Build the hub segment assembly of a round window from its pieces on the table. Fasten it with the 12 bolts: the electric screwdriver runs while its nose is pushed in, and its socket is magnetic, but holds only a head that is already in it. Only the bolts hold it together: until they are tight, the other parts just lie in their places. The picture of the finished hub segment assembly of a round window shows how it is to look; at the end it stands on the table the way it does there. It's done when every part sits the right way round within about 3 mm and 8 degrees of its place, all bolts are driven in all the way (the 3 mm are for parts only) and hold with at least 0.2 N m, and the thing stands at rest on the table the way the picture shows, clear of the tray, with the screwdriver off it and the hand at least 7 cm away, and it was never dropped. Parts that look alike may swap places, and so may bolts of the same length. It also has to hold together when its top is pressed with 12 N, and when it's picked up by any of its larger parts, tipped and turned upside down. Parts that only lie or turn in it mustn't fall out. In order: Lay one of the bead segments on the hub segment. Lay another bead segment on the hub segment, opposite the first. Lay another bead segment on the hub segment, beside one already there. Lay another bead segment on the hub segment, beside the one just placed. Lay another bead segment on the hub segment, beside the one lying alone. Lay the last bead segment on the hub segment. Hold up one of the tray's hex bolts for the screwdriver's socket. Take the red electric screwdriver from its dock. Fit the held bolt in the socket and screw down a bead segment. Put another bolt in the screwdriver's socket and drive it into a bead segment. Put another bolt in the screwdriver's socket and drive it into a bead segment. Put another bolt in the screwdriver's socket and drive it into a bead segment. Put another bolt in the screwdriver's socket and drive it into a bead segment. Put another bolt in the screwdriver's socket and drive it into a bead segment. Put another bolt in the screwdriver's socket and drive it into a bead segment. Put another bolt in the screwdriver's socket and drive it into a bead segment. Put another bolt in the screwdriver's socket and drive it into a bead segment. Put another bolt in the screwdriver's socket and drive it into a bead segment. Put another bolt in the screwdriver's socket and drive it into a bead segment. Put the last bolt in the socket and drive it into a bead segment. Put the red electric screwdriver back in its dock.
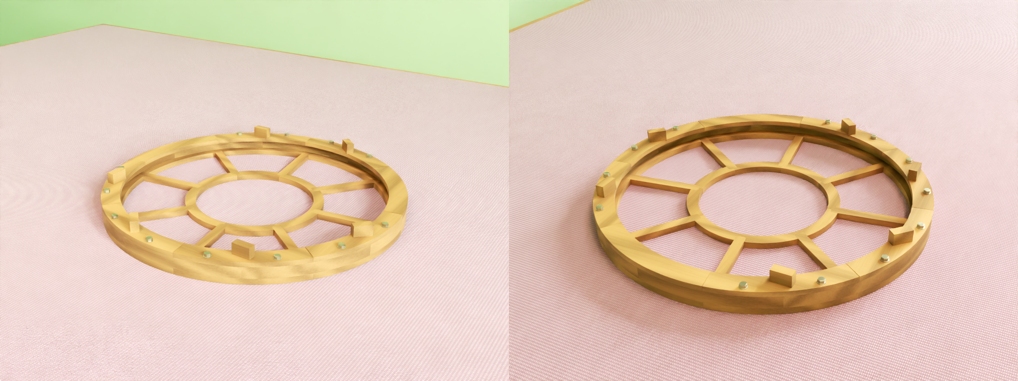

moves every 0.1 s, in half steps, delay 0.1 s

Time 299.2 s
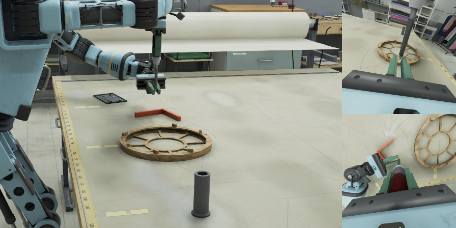C516 R489589755499600500516500401032e478542680 L489624756523515404403500477012e405598830

R525484475 L478500547505498514503
R544498458 L463506565513494531500
R556514442 L449512578522490545495
R565526435 L441514582526486555500
R565528437 L439516580528482559500
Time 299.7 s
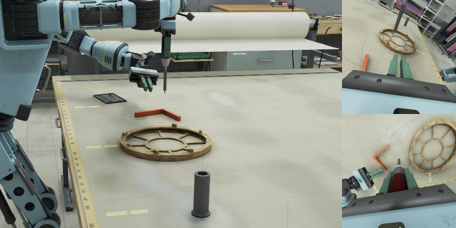C516 R499589745499600500516500401032e480542672 L480626772522532408407478470009e397590841

R565530437498500498500 L441518576530476557500e460422554
R565530435 L441518576530472555500
R565532433 L441518574530468555500
R565532435 L443516572530466553500
R559536440500500500500 L445514572530462549500
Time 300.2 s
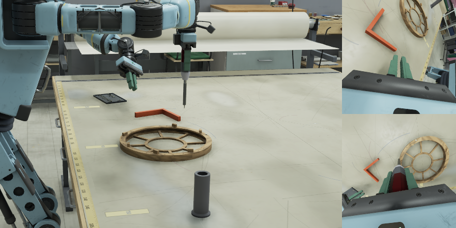C516 R517598728500600500516500401032e482546660 L464631793518566427439449439009e386571855

R548540450 L445514572532460545500
R531544467 L443516574532456543500
R517542481 L441518576534454541500
R506534492 L441518578535452535500
R504520496 L443518578535450531500
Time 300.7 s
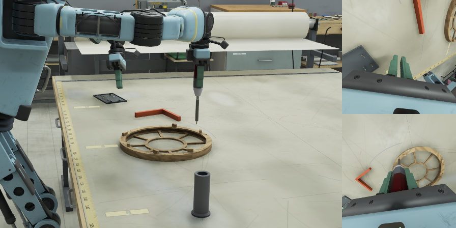C516 R526609718500600500516500401032e482552655 L448635813510589457490457410009e375560859

R500508500 L441522580537448528500
L440526584537448524500
L443528578535452519500
L449532570531456515500
L462534552522468509500
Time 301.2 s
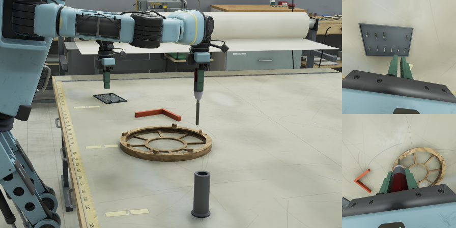C516 R526611718500600500516500401032e482553655 L433641834502600491539491408009e365555860

L475538535514482505500
L485532519508492502500
L494522506
L500510500
L500504498
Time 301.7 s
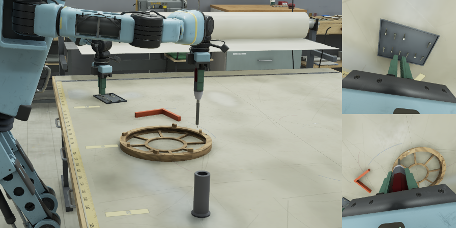C516 R526611718500600500516500401032e482553655 L428649841499600501551501414009e364556860

hold
hold
hold
hold
hold
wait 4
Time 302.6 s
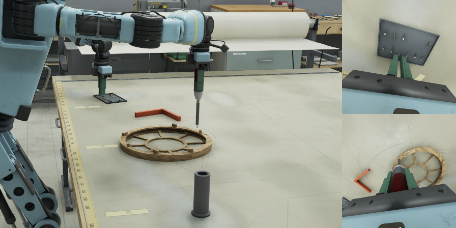C516 R526611718500600500516500401032e482553655 L428649840499600500551501414009e364557860

hold
hold
hold
hold
hold
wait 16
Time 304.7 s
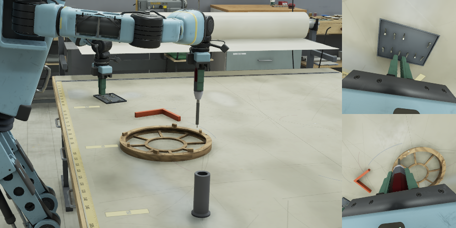C516 R526611718500600500516500401032e482553655 L428649840499600500551501414009e364557860

hold
hold
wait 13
R500500500 L500502500
R496502500 L500508502500502500500
R494506500 L500514502500504500500
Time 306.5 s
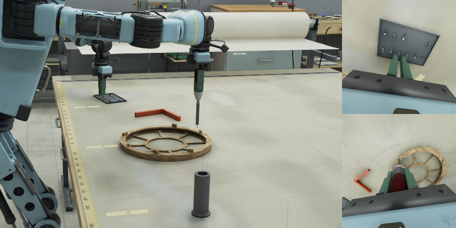C516 R526612718500600500516500401032e482553655 L428649840499600500550501414009e364557860

R498508500 L500516502
R500506500 L500516502
R500504500 L500512500e508498500
L500510500
R500500500 L500506500
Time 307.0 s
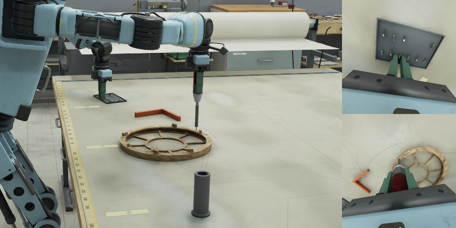C516 R526614718500600500516500401032e482554655 L428653841499600500549501413009e366558860

R500500502 L498506500
L498504500
hold
hold
L498504500500500500491
hold
